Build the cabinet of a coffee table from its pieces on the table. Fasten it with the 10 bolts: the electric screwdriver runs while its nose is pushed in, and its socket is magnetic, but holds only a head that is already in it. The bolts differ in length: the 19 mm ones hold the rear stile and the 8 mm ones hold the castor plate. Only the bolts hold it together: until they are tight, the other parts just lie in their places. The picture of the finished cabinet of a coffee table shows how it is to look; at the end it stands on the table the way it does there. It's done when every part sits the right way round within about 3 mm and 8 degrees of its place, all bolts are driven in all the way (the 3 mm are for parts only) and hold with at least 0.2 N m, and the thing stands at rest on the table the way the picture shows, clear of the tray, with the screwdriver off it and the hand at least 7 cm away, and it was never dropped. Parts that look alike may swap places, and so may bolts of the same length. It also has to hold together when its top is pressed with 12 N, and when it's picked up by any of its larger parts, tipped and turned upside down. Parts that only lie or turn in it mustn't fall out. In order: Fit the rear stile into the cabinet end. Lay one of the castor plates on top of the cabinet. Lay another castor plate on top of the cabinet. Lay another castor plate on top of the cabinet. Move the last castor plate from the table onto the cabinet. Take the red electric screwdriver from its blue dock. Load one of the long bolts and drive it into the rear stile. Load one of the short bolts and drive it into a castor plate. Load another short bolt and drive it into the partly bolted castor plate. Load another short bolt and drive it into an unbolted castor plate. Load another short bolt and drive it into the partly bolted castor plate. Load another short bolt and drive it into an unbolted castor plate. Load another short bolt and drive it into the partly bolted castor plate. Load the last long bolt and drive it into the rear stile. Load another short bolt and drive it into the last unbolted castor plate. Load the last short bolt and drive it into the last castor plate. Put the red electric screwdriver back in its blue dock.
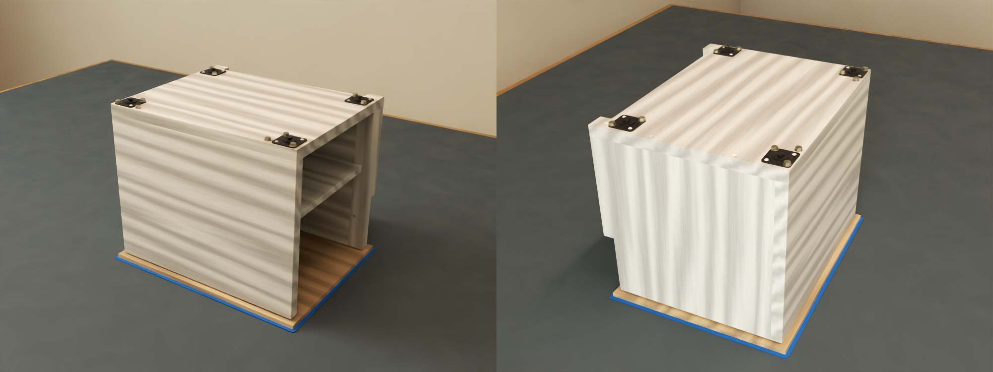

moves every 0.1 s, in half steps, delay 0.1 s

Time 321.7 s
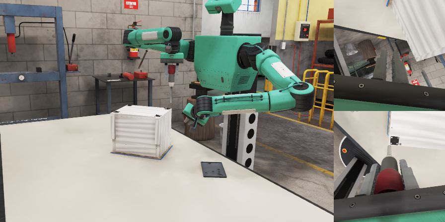C514 R507555627501600500400501503036e452506702 L529603596476558578423440522010e634555542

R501504502500500500500 L524530457456554553500
L524528457457558551500
L524528457458562546500
L524530457459566544500
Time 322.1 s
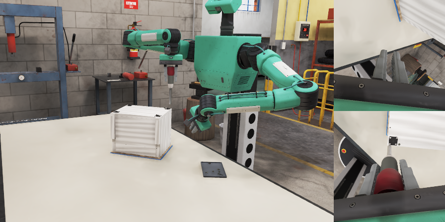C514 R507557627501600500400501503036e452507702 L535609587481573565469432567010e637555543

L524530455460568541500e504490499
L526528454462568539500
L526528454462570534500
R501498504 L526530456463574530500
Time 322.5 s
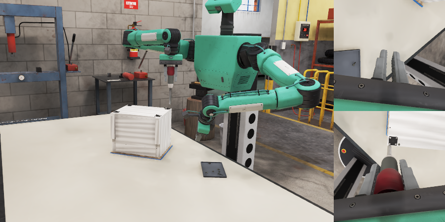C514 R507557627501600500400501503036e452507702 L539615578485584552519451585010e639553543

L526528454465576528500
L526528454466578525500
L526526456467580521500
R501496504 L526526456469582516500
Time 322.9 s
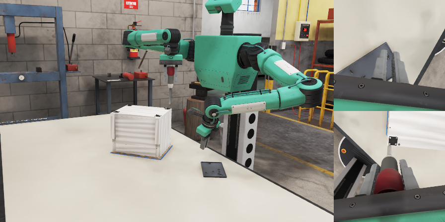C514 R507557627501600500400501503036e452507702 L546623566492594533577485562010e641552543

L526526456471580513500e499492496
L524526455474578510500
L520526463476568505500
L516530470480554504500
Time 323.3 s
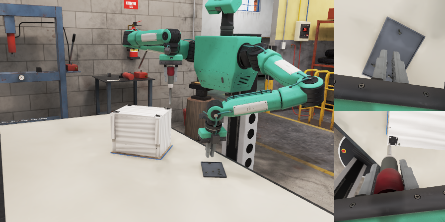C514 R507557627501600500400501503036e452507702 L551629556498599516599500511010e642551542

L513532479486540502500
L509528489492524500500
L503520497496510499500
L502512499
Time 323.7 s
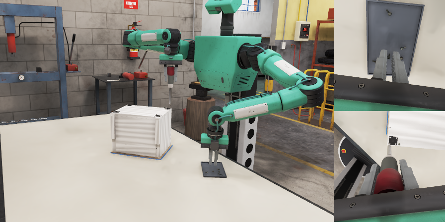C514 R507557627501600500400501503036e452507702 L553635552500600507599501486010e642552543

L501506502500500500500
hold
hold
hold
